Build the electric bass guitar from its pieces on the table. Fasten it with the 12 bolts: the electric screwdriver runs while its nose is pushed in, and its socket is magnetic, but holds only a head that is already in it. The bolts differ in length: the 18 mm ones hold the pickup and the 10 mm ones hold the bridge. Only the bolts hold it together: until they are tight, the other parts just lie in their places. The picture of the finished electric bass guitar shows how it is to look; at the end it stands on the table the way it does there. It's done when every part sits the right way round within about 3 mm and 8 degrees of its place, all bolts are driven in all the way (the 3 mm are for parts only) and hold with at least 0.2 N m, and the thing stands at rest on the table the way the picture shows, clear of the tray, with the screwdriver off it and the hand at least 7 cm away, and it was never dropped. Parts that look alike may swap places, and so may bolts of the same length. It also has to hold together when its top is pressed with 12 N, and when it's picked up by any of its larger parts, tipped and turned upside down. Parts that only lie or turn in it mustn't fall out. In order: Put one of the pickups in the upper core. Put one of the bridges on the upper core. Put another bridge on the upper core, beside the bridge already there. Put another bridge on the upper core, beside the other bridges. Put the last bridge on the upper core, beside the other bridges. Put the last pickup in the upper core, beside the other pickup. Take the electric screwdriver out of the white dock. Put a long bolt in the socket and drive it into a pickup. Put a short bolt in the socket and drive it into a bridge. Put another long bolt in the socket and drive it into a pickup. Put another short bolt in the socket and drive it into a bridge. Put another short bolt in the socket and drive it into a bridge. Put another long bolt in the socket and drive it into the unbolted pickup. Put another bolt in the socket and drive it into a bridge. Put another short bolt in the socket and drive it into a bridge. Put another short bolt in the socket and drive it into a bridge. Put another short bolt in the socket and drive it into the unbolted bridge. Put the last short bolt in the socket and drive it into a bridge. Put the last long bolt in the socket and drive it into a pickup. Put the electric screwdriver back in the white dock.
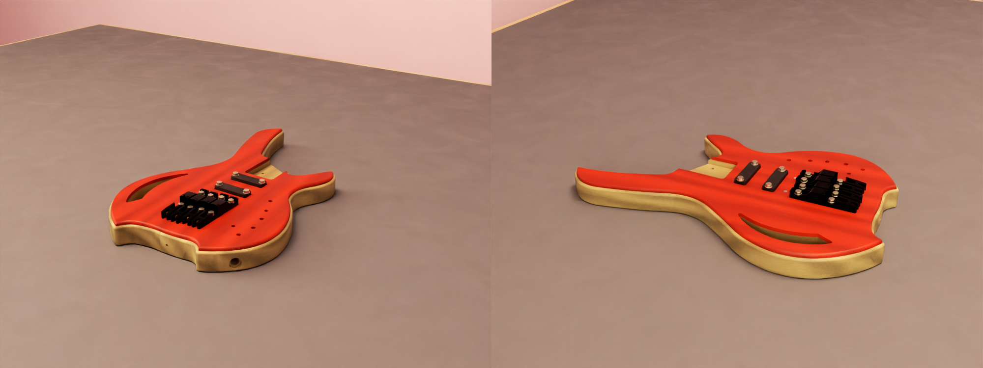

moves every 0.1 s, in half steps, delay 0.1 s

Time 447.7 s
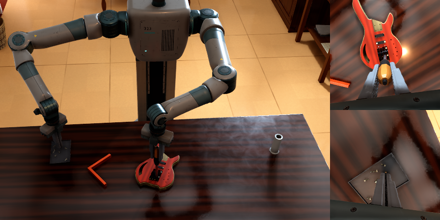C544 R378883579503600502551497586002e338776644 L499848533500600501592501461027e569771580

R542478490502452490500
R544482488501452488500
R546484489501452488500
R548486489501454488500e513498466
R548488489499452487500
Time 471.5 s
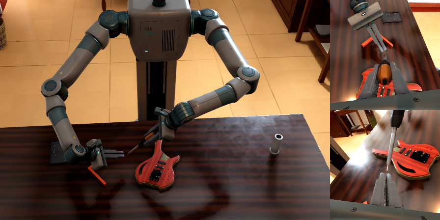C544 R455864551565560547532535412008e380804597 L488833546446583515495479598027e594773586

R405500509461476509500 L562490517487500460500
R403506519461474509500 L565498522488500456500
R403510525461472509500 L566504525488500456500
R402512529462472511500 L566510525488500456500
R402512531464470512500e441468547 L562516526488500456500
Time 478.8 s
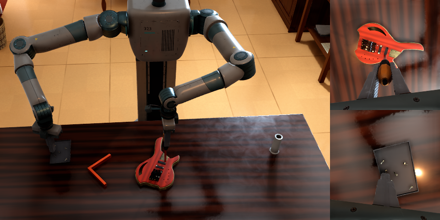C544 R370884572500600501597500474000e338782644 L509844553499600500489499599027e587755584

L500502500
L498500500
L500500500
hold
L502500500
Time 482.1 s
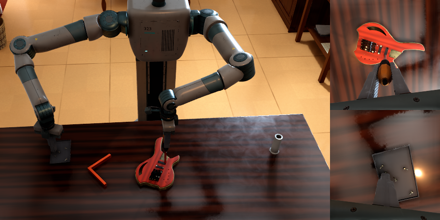C544 R371887576500600500597500474000e338782645 L509846553499600501489499599027e586756584

R503498511
R504496509498500501500
R503494505491500504500
R502490500482500506500
R500488498473500508500
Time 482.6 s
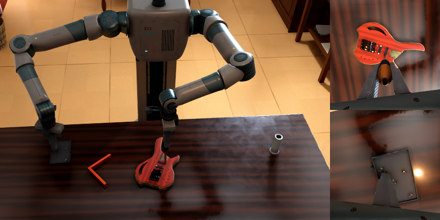C544 R371886577499600498597501474000e337781648 L509846553499600500489500599027e587756584

R500488500467500508514
R502492500467500508509
R502492500471500507500
hold
hold
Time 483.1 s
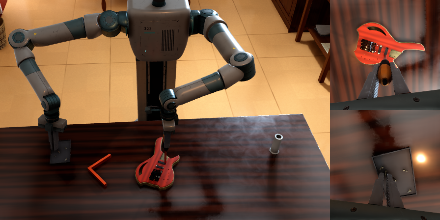C544 R371885576493597477597501474008e335778655 L509846553499600500489500599027e587756584

hold
R501498502
hold
hold
hold
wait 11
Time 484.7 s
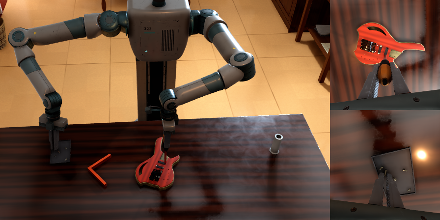C544 R371885576493597475597501474008e335778655 L509846553499600500489500599027e587756584

hold
hold
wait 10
R501498502496498501500
R500502500487498503500 L501502502
R500504500483498504500 L501506502
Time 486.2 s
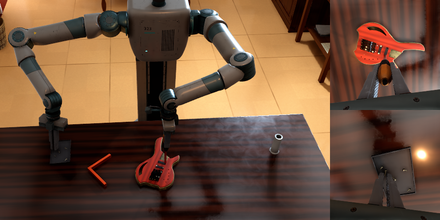C544 R371885576492596473597501475008e335777656 L509846553499600500489500599027e587756584

R502508500485498502500 L501508502
R504508501 L501510502
R502508500
hold
hold
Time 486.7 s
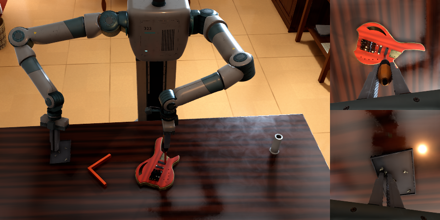C544 R371887576492594467597500475008e334778656 L509847553499600500489500599027e586757584

R501498502 L501506502
R501498502500500502492
hold
hold
L501506502
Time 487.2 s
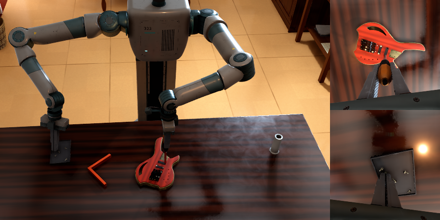C544 R371887576491594467597501475002e334778656 L509847553499600500489500599027e586757584

hold
hold
L501506502
L501508502
hold
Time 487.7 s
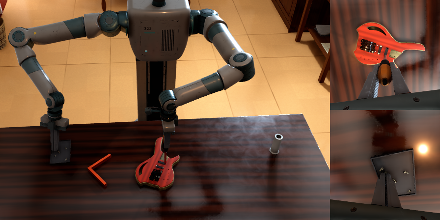C544 R371887576491594467597501475002e334778656 L509847553499600500489500599027e586757584

hold
hold
L504506501
hold
hold
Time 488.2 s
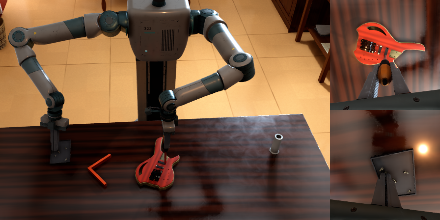C544 R371887576491594467597501475002e334778656 L509847553499600500489499599027e586757584

L501506502
hold
hold
L501506502
hold
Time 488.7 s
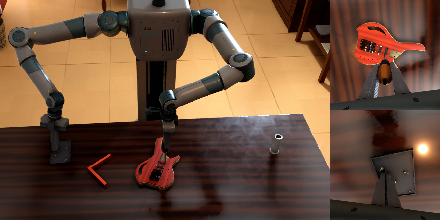C544 R371887576491594467597501475002e334778656 L509847553499600500489500599027e586757584

hold
hold
L501506502
L501508502
hold
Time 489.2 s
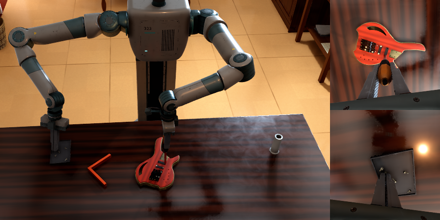C544 R371887576491594467597501475002e334778656 L509848553499600500489500599027e586757584

hold
hold
hold
L501508502
hold
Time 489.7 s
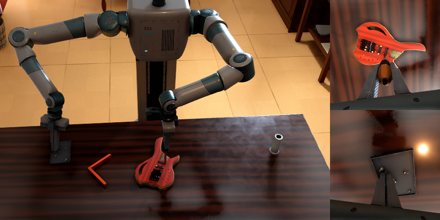C544 R371887576491594467597501475002e334778656 L509848553499600500489500599027e586758584

hold
hold
hold
L503508503
hold
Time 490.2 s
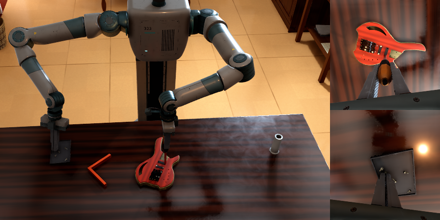C544 R371887576491594467597501475002e334778656 L509848553499600500489500599027e586758584

hold
hold
hold
L501506502
hold
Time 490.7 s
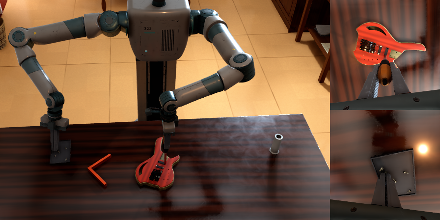C544 R371887576491594467597501475002e334778656 L509848553499600500489500599027e587758584

hold
hold
hold
hold
hold
